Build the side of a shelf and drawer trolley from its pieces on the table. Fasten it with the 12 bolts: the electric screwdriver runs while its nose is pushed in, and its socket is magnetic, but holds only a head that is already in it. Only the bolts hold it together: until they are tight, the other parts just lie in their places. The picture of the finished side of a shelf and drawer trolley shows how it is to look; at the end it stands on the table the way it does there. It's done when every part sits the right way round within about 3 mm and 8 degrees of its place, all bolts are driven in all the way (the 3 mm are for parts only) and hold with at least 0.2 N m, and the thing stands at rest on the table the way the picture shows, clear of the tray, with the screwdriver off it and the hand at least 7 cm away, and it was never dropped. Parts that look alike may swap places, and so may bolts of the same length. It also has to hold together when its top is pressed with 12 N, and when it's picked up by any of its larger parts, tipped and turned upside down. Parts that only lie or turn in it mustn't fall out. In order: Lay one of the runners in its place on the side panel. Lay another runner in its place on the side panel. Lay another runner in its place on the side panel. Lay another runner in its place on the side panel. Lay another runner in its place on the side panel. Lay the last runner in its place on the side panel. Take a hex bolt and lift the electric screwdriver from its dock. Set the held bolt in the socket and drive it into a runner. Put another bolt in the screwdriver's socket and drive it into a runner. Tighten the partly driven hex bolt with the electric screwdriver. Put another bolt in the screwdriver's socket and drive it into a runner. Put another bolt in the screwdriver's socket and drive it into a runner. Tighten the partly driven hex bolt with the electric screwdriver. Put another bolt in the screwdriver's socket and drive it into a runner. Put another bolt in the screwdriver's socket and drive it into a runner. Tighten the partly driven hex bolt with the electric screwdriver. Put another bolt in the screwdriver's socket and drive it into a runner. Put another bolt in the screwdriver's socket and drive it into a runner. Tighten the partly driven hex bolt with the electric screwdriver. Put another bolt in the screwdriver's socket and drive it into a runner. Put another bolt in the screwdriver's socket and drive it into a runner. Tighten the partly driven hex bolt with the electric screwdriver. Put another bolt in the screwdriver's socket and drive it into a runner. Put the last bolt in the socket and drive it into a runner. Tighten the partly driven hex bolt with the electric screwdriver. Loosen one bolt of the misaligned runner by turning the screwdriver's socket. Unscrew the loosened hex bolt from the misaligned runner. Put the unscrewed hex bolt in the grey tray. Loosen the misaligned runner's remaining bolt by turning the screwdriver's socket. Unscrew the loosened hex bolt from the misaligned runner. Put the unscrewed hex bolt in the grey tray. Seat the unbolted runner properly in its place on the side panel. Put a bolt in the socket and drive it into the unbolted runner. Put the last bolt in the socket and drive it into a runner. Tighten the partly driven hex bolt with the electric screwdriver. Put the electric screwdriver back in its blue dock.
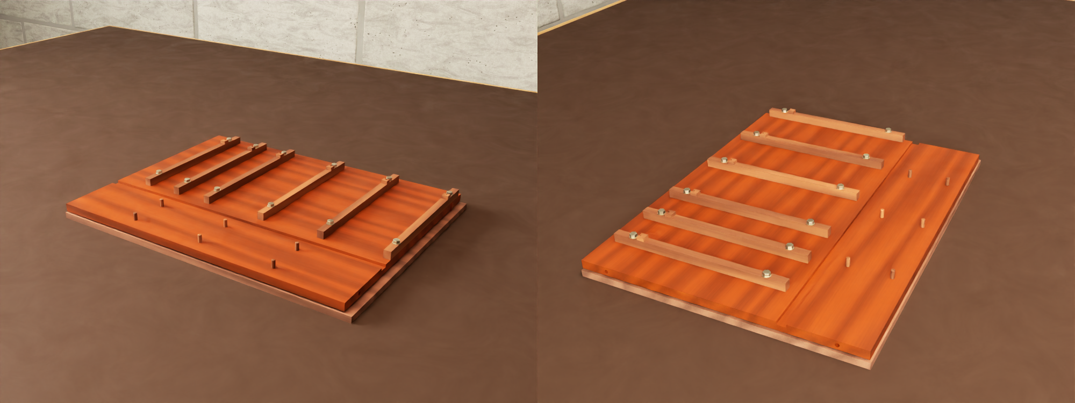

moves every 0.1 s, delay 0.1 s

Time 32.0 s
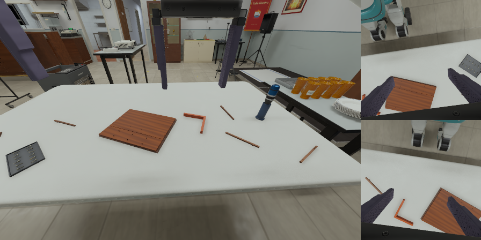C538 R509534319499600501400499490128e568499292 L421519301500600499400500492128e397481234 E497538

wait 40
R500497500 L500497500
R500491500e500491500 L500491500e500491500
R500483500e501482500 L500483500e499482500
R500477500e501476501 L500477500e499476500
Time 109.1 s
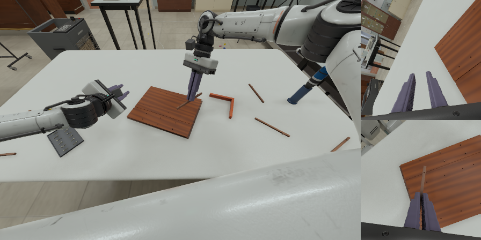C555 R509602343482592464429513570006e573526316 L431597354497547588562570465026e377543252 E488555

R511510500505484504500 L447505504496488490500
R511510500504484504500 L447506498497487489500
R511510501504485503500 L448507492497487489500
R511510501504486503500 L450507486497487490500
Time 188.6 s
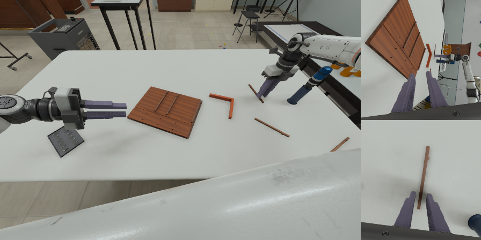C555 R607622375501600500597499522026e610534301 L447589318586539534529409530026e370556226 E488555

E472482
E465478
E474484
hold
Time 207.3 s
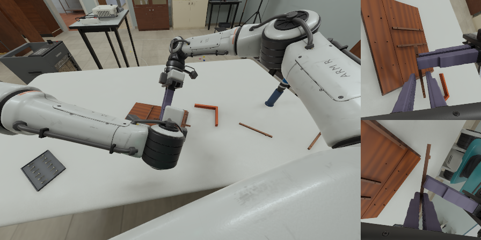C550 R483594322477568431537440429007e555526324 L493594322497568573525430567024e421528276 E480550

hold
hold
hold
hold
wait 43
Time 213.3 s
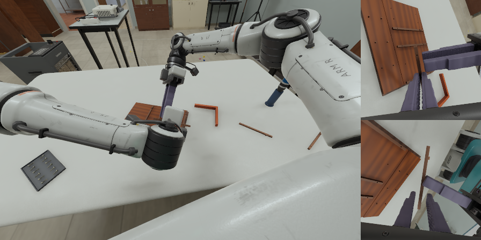C550 R485592325477569431536440428026e554526324 L493594322497568573525430567005e421528276 E480550

R542500510505506492500 L498501502499498498500
R549509506507507490500 L494502505498496496500
R551513503507507490500e546492490 L488504508497494493500
R551514502507508490500 L484505511496491490500
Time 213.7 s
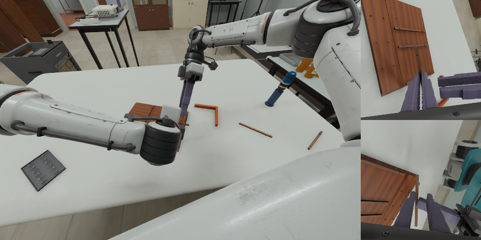C550 R504593330480578440522444420026e569519322 L491595324497570572519430569005e419529276 E480550

R550514502508508491500e545500485 L482506513495489488500
R550514501508508491500 L481506514495488487500e479508491
R550513500507508491500e542504481 L480506515495487487500
R550513500508509491500e542511479 L479505515495487488500
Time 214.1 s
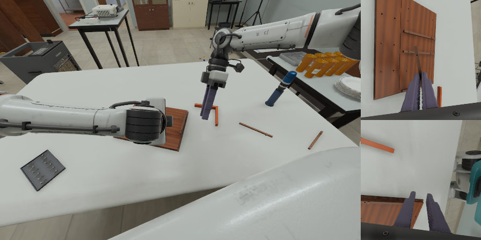C550 R527599331483587453503453412026e589518316 L482597330499575566493434575005e410533272 E480550

R550514501508509492500 L479507514495487488500
R549513500508509492500e538514475 L480506513495486488500
R550513500508509492500 L479506513494486489500
R553513502508509493500 L479507514494486489500
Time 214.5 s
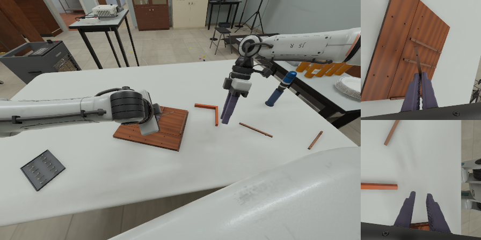C550 R549604332488594467485466407026e608524306 L473599336500580560466444575005e403538268 E480550

R553511503508510493500e532523466 L479507515495486489500
R552511502508510493500 L479506514495486490500
R552512502509510494500 L479506514494486491500e495504496
R551512502509510494500 L479506515494485490500
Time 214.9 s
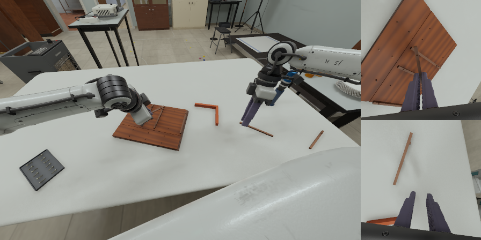C550 R573608333493598482468480407026e623532291 L463601342502585553442458569005e399541265 E480550

R549513501509510495500 L479507515494485490500
R547513501508509495500 L480507515495485491500
R539516501507507496500 L480506514495485492500
R528521501505505497500 L479506513494485492500
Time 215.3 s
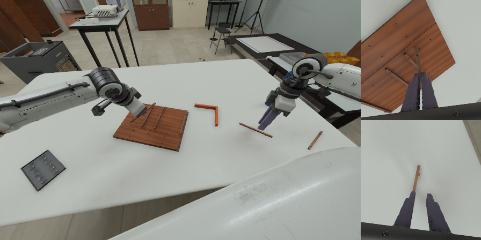C550 R595615334497600496454495411026e632543274 L453605349503589546422474556005e398544264 E480550

R515521501503503498500 L479507513494484492500
R505518501 L479506514494484492500
R501511501 L479506514494484493500
L480506514495485494500
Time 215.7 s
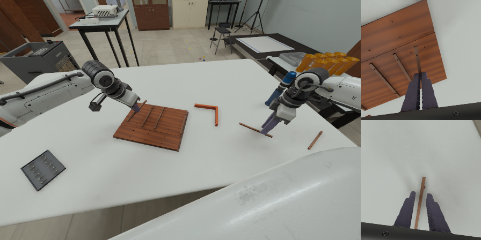C550 R600624335499600500450499413026e634546269 L443608355505592538408490537005e399547265 E480550

L483511511496487495500
L488517509497490496500
L494519506498495498500
L497518503500498500500
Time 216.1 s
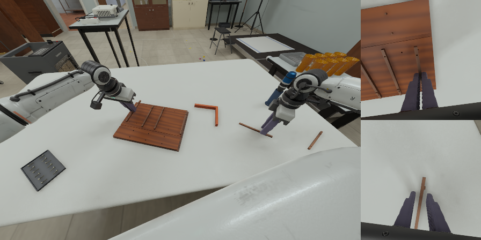C550 R600624335499600500450499413026e634545269 L436614360506594533402499520005e403550267 E480550

L499511501
L500504500500500500500
hold
hold
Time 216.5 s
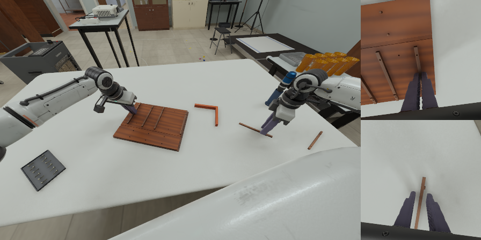C550 R600624335499600500450499413026e634545269 L436618360505594533402499520005e404552267 E480550

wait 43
R500501500
R500504500 L500501500501500500500
R499507500500501500500 L500502501e498497500
R499507500e500499502
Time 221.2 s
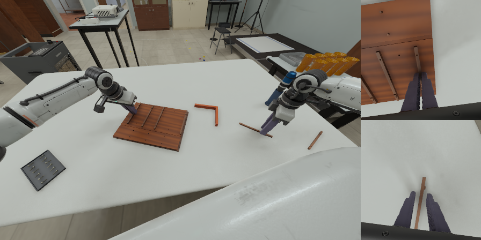C550 R600625335499600500450499413026e633545269 L436618360505594533402499520005e404552267 E480550

R499506499500500500474 L500501500
R500504499 L500501500
L500502500
hold
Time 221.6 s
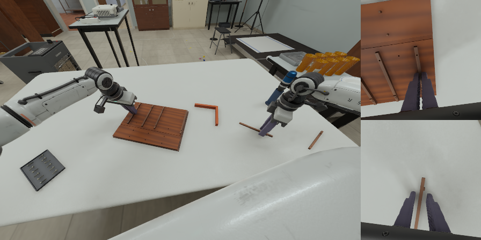C550 R600627334499600500450499413026e633544270 L436618360505594533402498520005e404551267 E480550

hold
hold
hold
hold
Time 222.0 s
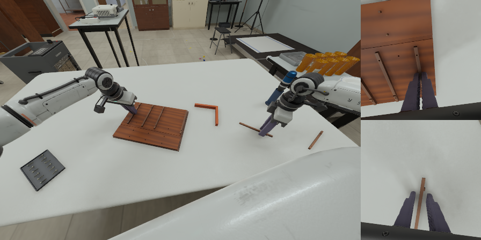C550 R600627334499600500450499413018e633544270 L436618360505594533402498520005e404551268 E480550

R500499500
R499497500
R499496501
R500494501 L500501500
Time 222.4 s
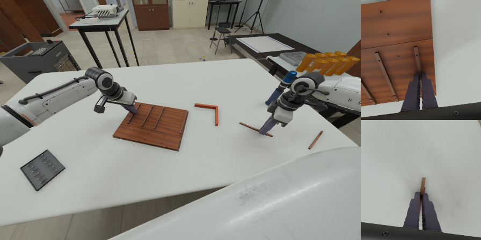C550 R600626334499600500450499413007e633544269 L436618360505594533402498520005e404551268 E480550

R500493500
R500495499
hold
hold
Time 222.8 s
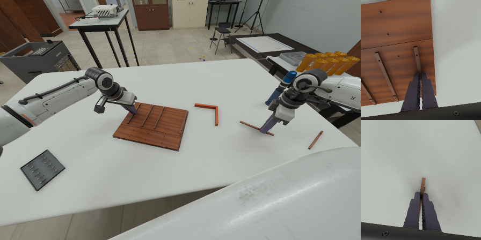C550 R600624334499600500450499413007e634544269 L436618360505594533402498520005e404551268 E480550

hold
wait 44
L500501500500500501515
hold
hold
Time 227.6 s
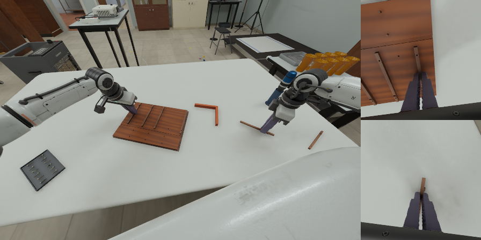C550 R600624334499600500450499413007e634544269 L436618360504594534402498520005e404551268 E480550

hold
hold
hold
L500496500
L500488500
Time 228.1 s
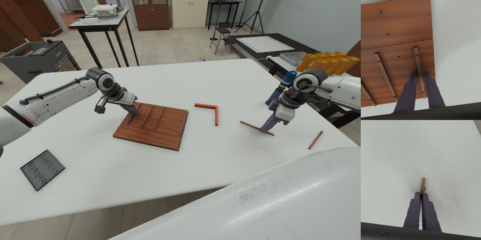C550 R600624334499600500450499413007e634544269 L436619360504594533402498520020e404551268 E480550

L501479500501501500500
L503474498501503501500
L508475493502507503500
L514483488504512505500
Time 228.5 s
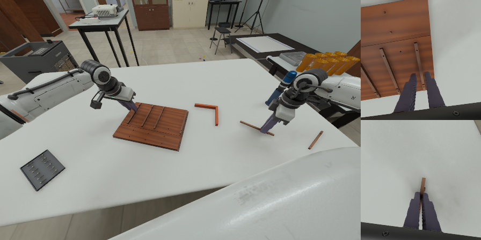C550 R600624334499600500450499413007e634544269 L437610360504594534402497522020e403547267 E480550

L517490485505514506500
L517492485505514506500
L517492485505514506500
L516492485504513507500
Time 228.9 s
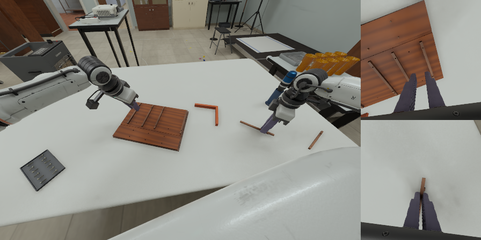C550 R600624334499600500450499413007e634544269 L444604354504591540409486540020e398545264 E480550

L517492485504513507500
L517493486504513507500e497491498
L516493487504512507504
L517493488504512507500
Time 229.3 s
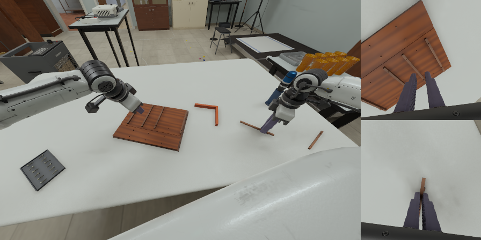C550 R600624334499600500450499413007e634544269 L452601347502589546421473556020e396542263 E480550

R500497500 L517493490504513507500
R500489500 L517492492505513507500
R497479500499500500500 L517492493505512508500
R491470499498498500500 L517492494504512509500
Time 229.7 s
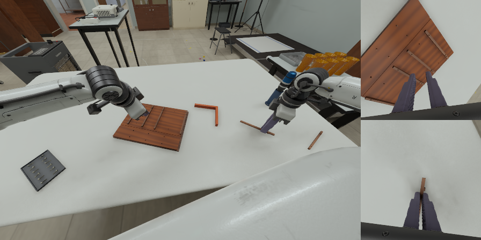C550 R600622334499600500450500413007e634545269 L460598343502586552437461567024e397540263 E480550

R479470499495495502500 L517492495504512509500
R464479497491491503500 L517493495504512508500
R453488496489489505500 L517493495504512508503
R448493495489488506500 L517493492504511509500
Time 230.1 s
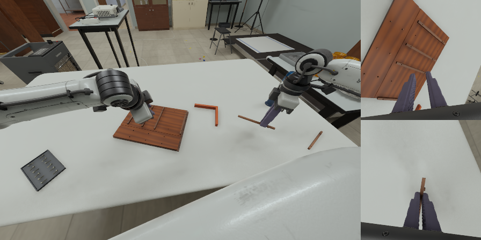C550 R590610334497600492457492410007e631541276 L468594340501582557457449574024e400537266 E480550

R446495495490488507500 L517492488505511509500
R446495495490488507500e475482538 L517491485505511509500
R447494495490488508500 L516492482504511510495e509486504
R447494495490488509500 L516492479504511510500
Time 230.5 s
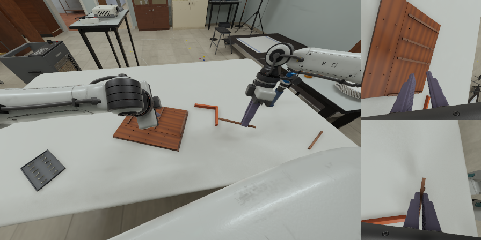C550 R567607331492596474476473407007e621532294 L476590335500578563478439576027e404533268 E480550

R446495495490489509500 L517492477504511510496
R446495496490489510500 L517493476504511510500
R447495496490489511500 L515494477504510510500
R448495496491490511500 L514496479503509510500
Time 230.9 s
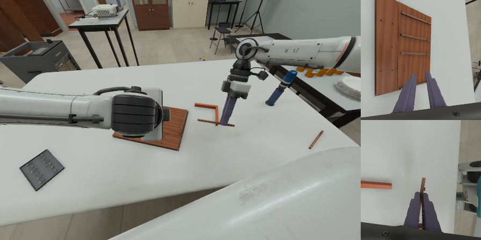C550 R542604328486589457497456410007e606528309 L484586325499574568501432574022e409526271 E480550

R448495496492490511500 L513498484503509509500
R448495497492490511500 L511502491503507507500
R450494497492491511500 L508507498502505505500
R454494497492492511500 L504510505
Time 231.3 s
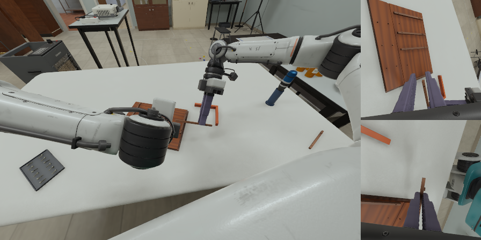C550 R519602326481579442519445419007e588531319 L490586318498570572520430569023e416523273 E480550

R461495498493494510500 L502509506500501501500
R472497499496496507500
R485498499498498504500e486501503 L500500501
R494499500 Le500497500
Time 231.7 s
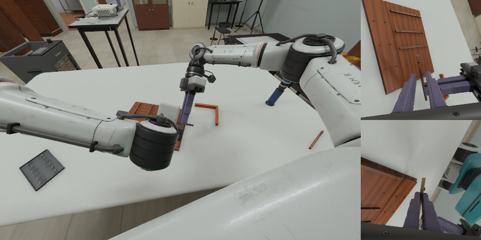C550 R501600324478570432535441428007e573536324 L491589319498569572524430568023e418524274 E480550

R499499500500500501500e500499500
Le501498501
Re501503500
R500500501 L500500500e501498500
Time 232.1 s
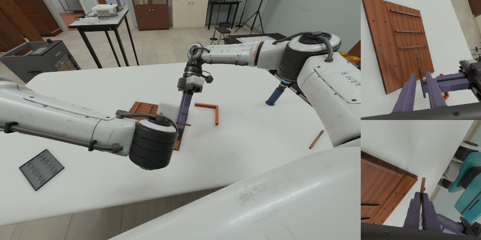C550 R500601324477569431537441428007e572535324 L491590319498569572524431568023e418524274 E480550

R500501500
hold
hold
hold
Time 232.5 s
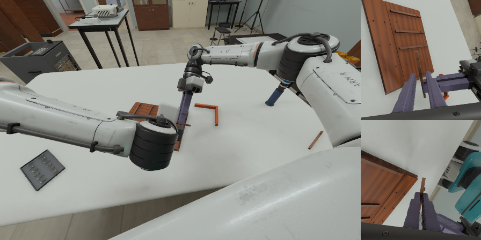C550 R500601324477569431537441428007e571535324 L491590319498569572524430568023e418524274 E480550

hold
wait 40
L500501501
L500503503
L500504504
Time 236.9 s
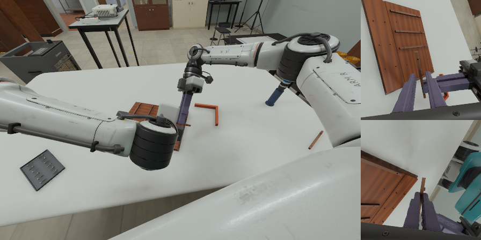C550 R500601324477569431537441428007e571535324 L491590320498569572524430568023e418524274 E480550

L500505504
L500504503500499500500
hold
hold
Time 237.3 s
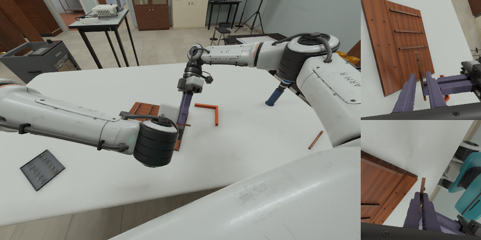C550 R500601324477569431537441428007e571535324 L491592321497569572523430568023e418525275 E480550

L500500500500500500477
hold
hold
hold
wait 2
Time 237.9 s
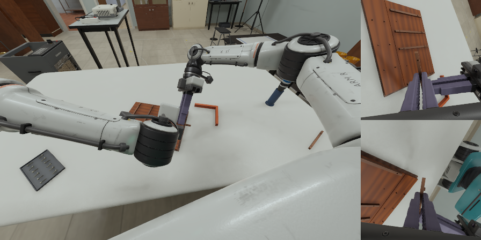C550 R500601324477569431537441428007e571535324 L490592321497569572523430568006e419525275 E480550

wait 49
R500500500500500500520
hold
hold
hold
hold
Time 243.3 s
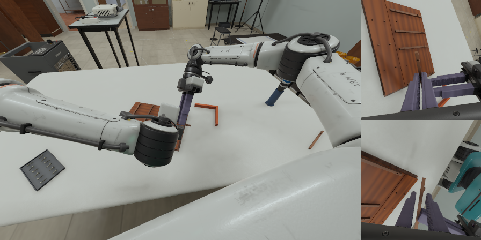C550 R500601324477569431537441428027e571535324 L491592321497569572523430568005e419525275 E480550

hold
R501497503
R504491509
R513488513501500500500
R528489513504499500500
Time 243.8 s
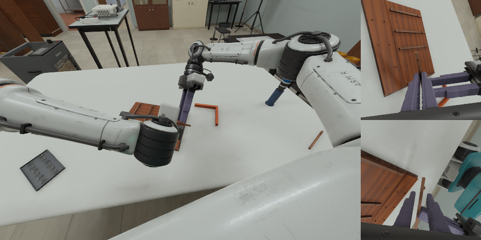C550 R501598327477569431537441428027e571534324 L491592321497569572523430568005e419525275 E480550

R541495508506498500500 L499500501499499499500
R548503501507497499500 L497501503498497497500
R551508498508497499500 L493503506498495494500
R553507497508497500500 L488505509497492491500
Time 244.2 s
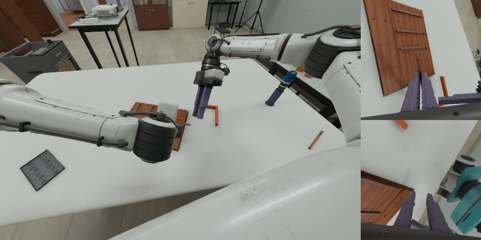C550 R520597330479575438539448424027e584531321 L489592322497571571519431570005e418526275 E480550

R553507496508497499500 L486506512495489489500
R553507496508496499500 L484506513495488488500
R553507497507496499500 L484506513495488487500
R552507497507496498500 L484508512495487488500
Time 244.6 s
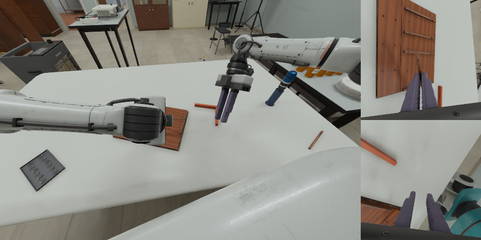C550 R543600329481583447543458420027e603531311 L483594328499576565494435575005e410530272 E480550

R552507497508496498500 L484508513495487488500
R552507498508497499500 L484508513495487488500
R551507498507497499500 L483507512495486489500
R551508498507496498500 L483506512495486489500
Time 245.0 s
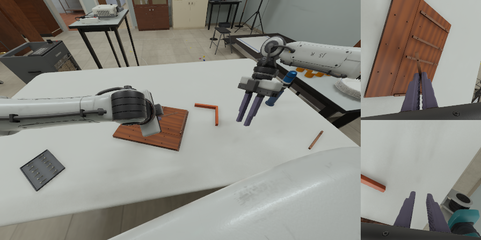C550 R567603329485589457546468417027e618534298 L475598334501581559467444576005e404536268 E480550

R551508497508496498500 L483506512494486489500
R552508497508496498500 L482506512494486490500e493505495
R553507497508496498500 L483507512495486490500
R553507497508496498500 L484507512495485490500
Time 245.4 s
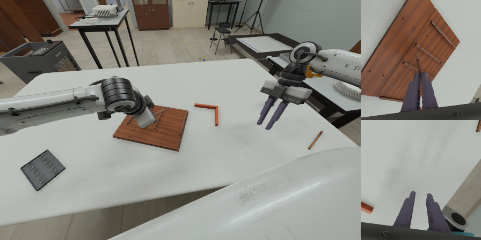C550 R590607329489594467550477417027e628538283 L467601339502585552443458571005e400540266 E480550

R553508497507497497500 L483507512494485490500
R552508498507497497500e508512472 L483505513494485491500
R551508498508496498500 L484506513494485491500
R552507498508496497500 L485506513495485492500e502503501
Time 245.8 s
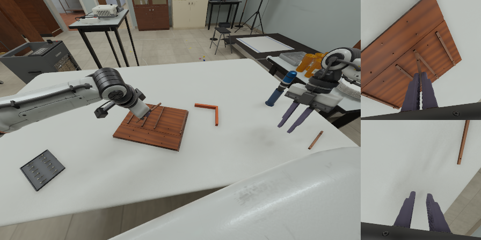C550 R613610329492597478554486417027e634542269 L459603345504589545422474558005e399543265 E480550

R553507497507496497500e503508477 L484506513495485492500
R554507497507496497500 L484508512494485492500
R554508497508496497500 L484508512494484493500
R553507497508496497500 L484506513494484493500
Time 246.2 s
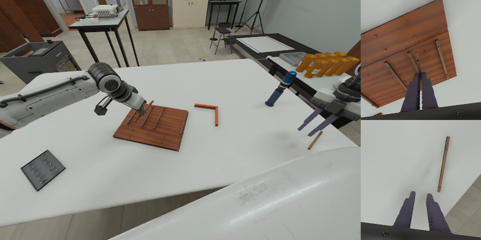C550 R637613328496599489559494420027e636546258 L451607350506592538409490539005e400546265 E480550

R547510497507497497500e500506489 L486509511495486494500
R535516499505498497500 L488516509496490496500
R522519501503499498500 L493520506498494498500
R510519500 L497520502499497499500
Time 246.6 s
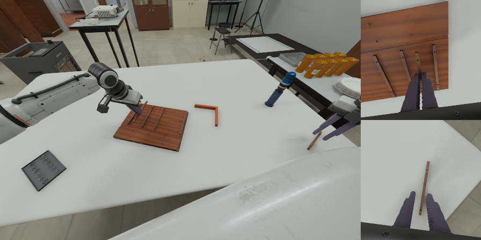C550 R655620328500600498562499422027e636549253 L445614355507594532402500522005e403549267 E480550

R502513501 L500514500
R500505501
R500501500
hold
